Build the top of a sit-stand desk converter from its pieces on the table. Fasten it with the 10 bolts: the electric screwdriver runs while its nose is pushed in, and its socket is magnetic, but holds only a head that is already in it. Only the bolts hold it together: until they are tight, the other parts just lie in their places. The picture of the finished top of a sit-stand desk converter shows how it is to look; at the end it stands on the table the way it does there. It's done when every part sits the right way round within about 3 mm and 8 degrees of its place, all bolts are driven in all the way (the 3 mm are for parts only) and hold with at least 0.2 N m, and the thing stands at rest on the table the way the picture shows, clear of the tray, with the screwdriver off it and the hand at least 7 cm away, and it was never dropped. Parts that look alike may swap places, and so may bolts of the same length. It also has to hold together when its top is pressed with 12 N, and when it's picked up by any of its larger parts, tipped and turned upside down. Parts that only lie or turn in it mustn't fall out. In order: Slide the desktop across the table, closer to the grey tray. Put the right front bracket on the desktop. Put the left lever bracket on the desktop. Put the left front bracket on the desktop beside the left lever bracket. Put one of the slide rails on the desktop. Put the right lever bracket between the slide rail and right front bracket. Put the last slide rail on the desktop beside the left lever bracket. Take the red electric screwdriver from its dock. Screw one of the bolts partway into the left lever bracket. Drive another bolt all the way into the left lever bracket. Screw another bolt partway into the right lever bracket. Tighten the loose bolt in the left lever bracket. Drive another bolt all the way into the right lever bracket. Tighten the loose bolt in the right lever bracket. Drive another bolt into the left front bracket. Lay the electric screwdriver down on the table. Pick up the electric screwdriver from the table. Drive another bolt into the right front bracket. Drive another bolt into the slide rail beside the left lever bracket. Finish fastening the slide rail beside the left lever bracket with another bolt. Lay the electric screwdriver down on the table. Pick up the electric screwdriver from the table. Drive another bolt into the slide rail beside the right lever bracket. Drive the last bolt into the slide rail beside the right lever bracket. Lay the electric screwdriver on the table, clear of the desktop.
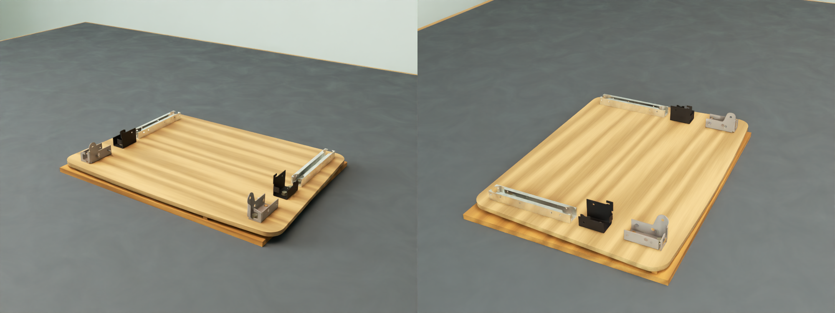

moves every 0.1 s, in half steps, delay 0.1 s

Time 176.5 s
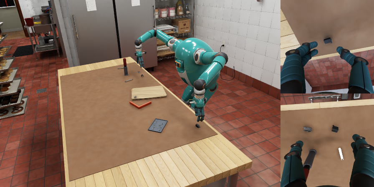C527 R482695813500600500535500406126t500425646i512574647m488574647e530626869 L581708561500600500487500599050t500534646i512467647m488467647e628628615

L499510496499444501500
L499514496499428501500
L499516496500418500500
L497516494500414500500
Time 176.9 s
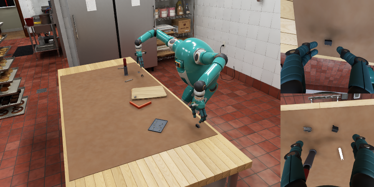C527 R482695813500600500535500406126t500425646i512574647m488574647e530626869 L581711560500600500440500580050t500534646i512467647m488467647e628631615

L497516494500412500500
L497516494500410500500
L497516492500410500500
L497518492500412500500
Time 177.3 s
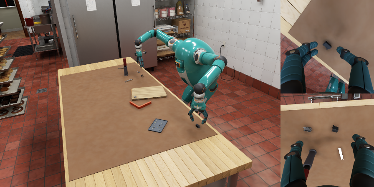C527 R482695813500600500535500406126t500425646i512574647m488574647e530626869 L580714559500600500403500525050t500534646i512467647m488467647e627635614

L497516494500416500500
L499516496500420500500
L499520496497434500500
L500526497499452499500
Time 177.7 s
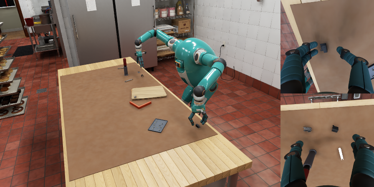C527 R482695813500600500535500406126t500425646i512574647m488574647e530626869 L580718558500600499405500468050t500534646i512467647m488467647e626638613

L500528500500472500500
L500526500
L500516500
hold
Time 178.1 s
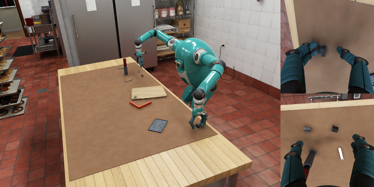C527 R482695813500600500535500406126t500425646i512574647m488574647e530626869 L580723558500600500410500456050t500534646i512467647m488467647e625641612

hold
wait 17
L497500497
L494500497
L491496494
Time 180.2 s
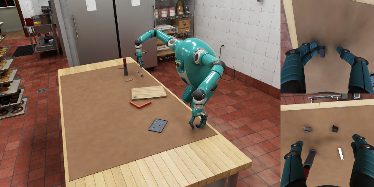C527 R482695813500600500535500406126t500425646i512574647m488574647e530626869 L579723557500600499410500457050t500534646i512467647m488467647e625642612

L490492493501500501500
L489492494
L489492494
L486492494
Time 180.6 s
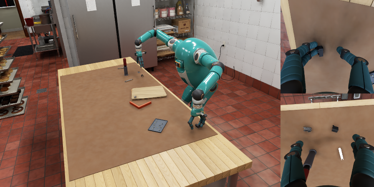C527 R482695813500600500535500406126t500425646i512574647m488574647e530626869 L577721556499600500410500457050t500534646i512467647m488467647e623644612

L486494494
L487498496
L489500494
L491498494
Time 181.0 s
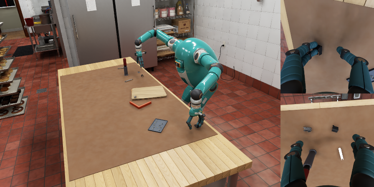C527 R482695813500600500535500406126t500425646i512574647m488574647e530626869 L574721555499600500410499457050t500534646i512467647m488467647e620646611

hold
L499498499
L499494499
L500490500
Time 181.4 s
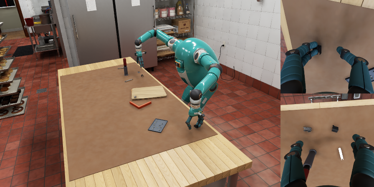C527 R482695813500600500535500406126t500425646i512574647m488574647e530626869 L573720554499600500410500457050t500534646i512467647m488467647e619646611

L500488500
L500484500
L500482500
L500488500
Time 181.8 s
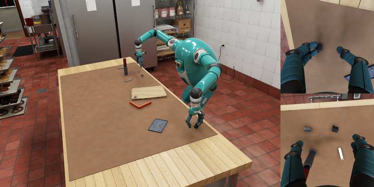C527 R482695813500600500535500406126t500425646i512574647m488574647e530626869 L573717554499600500410499457050t500534646i512467647m488467647e620644612

hold
hold
L500500500
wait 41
Lt500498500i500502500m500502500
L506500508t500495500i500505500m500505500
L513500518t500495500m500505500
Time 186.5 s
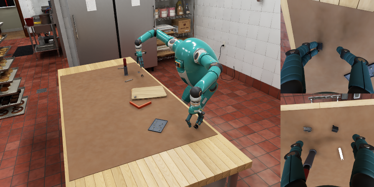C527 R482695813500600500535500406126t500425646i512574647m488574647e530626869 L573716554499600500410499457049t500533646i512468647m488468647e621643612

L517500523500502497500t500495500i500505500m500505500
L516506521t500495500i500505500m500505500
L511514514t500497499i500502499m500503499
L507522510t500493498i500505499m500505499
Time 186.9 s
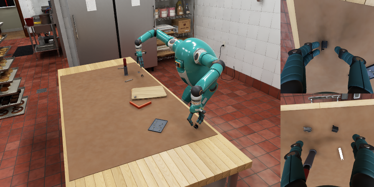C527 R482695813500600500535500406126t500425646i512574647m488574647e530626869 L577717559501600500410501457036t500527646i512474647m488474647e625639613

L504522504t500490497i500508498m500508498
L503522503t500490497i500508498m500508498
L500518503t500504502i500498501m500498501
L499514501
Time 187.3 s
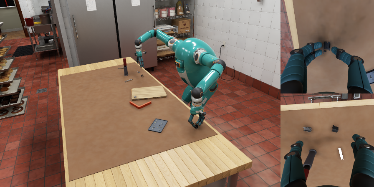C527 R482695813500600500535500406126t500425646i512574647m488574647e530626869 L578722560501600500410501457019t500517643i512481645m488481645e625640612

L500510500
hold
hold
hold
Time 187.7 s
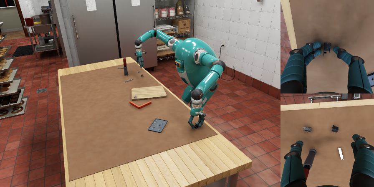C527 R482695813500600500535500406126t500425646i512574647m488574647e530626869 L577723560501600500410501457032t500525646i512476646m488476647e625641612

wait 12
L500500500500502500500
L501502501500502503500
L501504501500502503500
hold
L499504501
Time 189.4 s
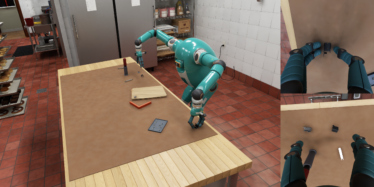C527 R482695813500600500535500406126t500425646i512574647m488574647e530626869 L578724560499600500409499459032t500525646i512476646m488476647e625640612

hold
L500504500
L500500500
hold
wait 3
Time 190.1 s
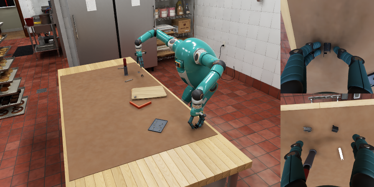C527 R482695813500600500535500406126t500425646i512574647m488574647e530626869 L578724560499600500409499459032t500525646i512476646m488476647e625641612

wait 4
Lt500494500i500505500m500505500
hold
Lt500494500i500505500m500505500
Lt500494500i500505500m500505500
Lt500494500i500505500m500505500
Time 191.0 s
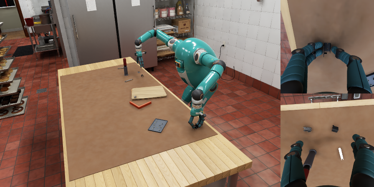C527 R482695813500600500535500406126t500425646i512574647m488574647e530626869 L578724560499600500409499459020t500518646i512481647m488481647e625641612

Lt500494500i500505500m500505500
Lt500499500i500505500m500505500
Lt500496498i500502499m500503499
Lt500492496i500505497m500505497
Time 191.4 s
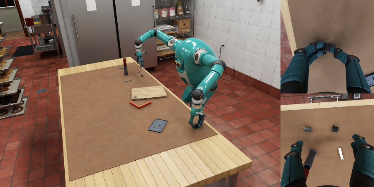C527 R482695813500600500535500406126t500425646i512574647m488574647e530626869 L578724560499600500409499459015t500516646i512484647m488484647e625641612

Lt500487495i500507497m500507497
Lt500489495m500508497
Li500508497
Lt500490496
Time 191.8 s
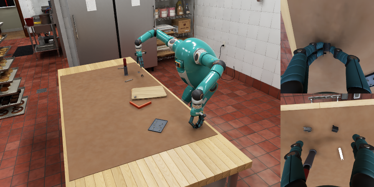C527 R482695813500600500535500406126t500425646i512574647m488574647e530626869 L578724560499600500409499459013t500514645i512484646m488484646e625641612

hold
hold
hold
hold
hold
hold
hold
hold
hold
hold
hold
hold
hold
hold
hold
hold
hold
hold
hold
hold
Lm500509497
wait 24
L500488500
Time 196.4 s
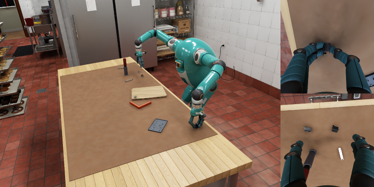C527 R482695813500600500535500406126t500425646i512574647m488574647e530626869 L578724560499600500409499459013t500514645i512484646m488484646e625641612

L500468500
L499444504500504500500
L497426511500508500500
L489430534500524500500
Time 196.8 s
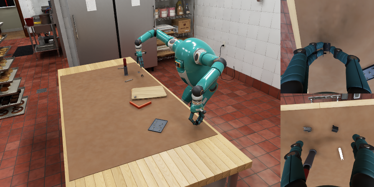C527 R482695813500600500535500406126t500425646i512574647m488574647e530626869 L577713561499600500408499461013t500514645i512484646m488484646e627634614

L478452565500548500500
L471476586500562500500
L466492593501568499500
L468500595501570499500
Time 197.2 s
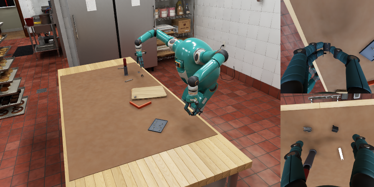C527 R482695813500600500535500406126t500425646i512574647m488574647e530626869 L571706578500600500400500503013t500514645i512484646m488484646e629622618

L468502595500572500500
L471500595501570501500
L469498593503570500500
L466498593500570500500
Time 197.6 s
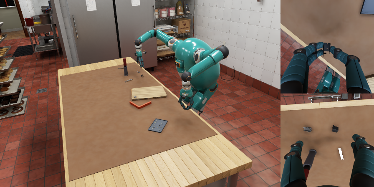C527 R482695813500600500535500406126t500425646i512574647m488574647e530626869 L565706599500600500416500555013t500514645i512484646m488484646e630618619

L467500596500570500500
L467500596501570499500
L467500596503570500500
L468500595501570501500
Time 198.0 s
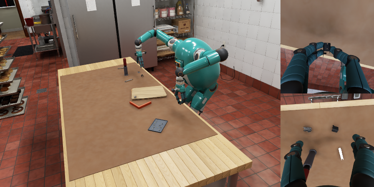C527 R482695813500600500535500406126t500425646i512574647m488574647e530626869 L557706621500600499456500590013t500514645i512484646m488484646e628624617

L468500595500570500500
L465502595501570499500e452586475
L465500595501570499500
L465500595500570500500
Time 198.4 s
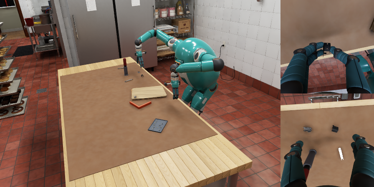C527 R482695813500600500535500406126t500425646i512574647m488574647e530625869 L550706641500600499508501600013t500514645i512484646m488484646e618641612

L467502596500570500500
L467500596501570499500
L468500598501570499500t500491497
L468500598503570500500
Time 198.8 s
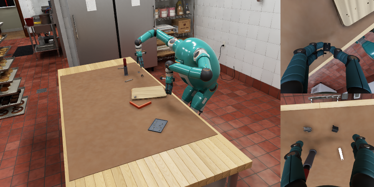C527 R482695813500600500535500406126t500425646i512574647m488574647e530626869 L543706663500600500558500581013t500514645i512484646m488485646e598658613

L467500596501570501500e397528533
L468500595500570500500t500490496e396506537
L469498593500570500500e400490544
L471500589501564499500
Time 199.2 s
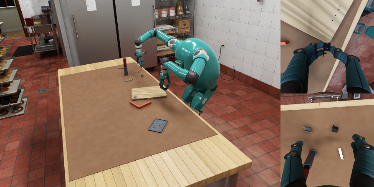C527 R482695813500600500535500406126t500425646i512574647m488574647e530626869 L536706684500600500592500540013t500514645i512484646m488485646e575661622

L473504578501556499500e425500547
L480512557501542501500e448490536
L489518534501524501500
L496518516503512500500e490500507
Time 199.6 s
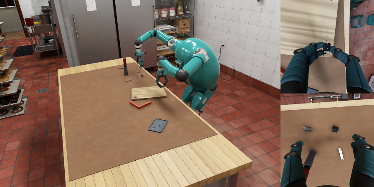C527 R482695813500600500535500406126t500425646i512574647m488574647e530626869 L531709697500600500600500508013t500514645i512484646m488485646e563660630

hold
hold
Li500507498
hold
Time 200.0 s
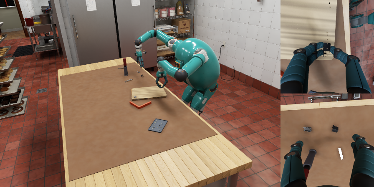C527 R482695813500600500535500406126t500425646i512574647m488574647e530626869 L531710697500600501600500506013t500514645i512484646m488485646e563660630

hold
hold
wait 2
L500500500499500501500
hold
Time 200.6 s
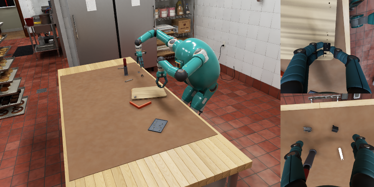C527 R482695813500600500535500406126t500425646i512574647m488574647e530626869 L531710697500600500600500506013t500514645i512484646m488485646e563660630

hold
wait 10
L500506500
L500516497499498499500
L500528497499496499500
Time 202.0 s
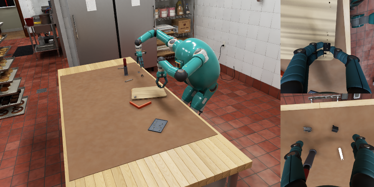C527 R482695813500600500535500406126t500425646i512574647m488574647e530626869 L531711697500600500600500507013t500514645i512484646m488485646e563661630

L499536499
L500534500
L500526500
L499518499501500501500
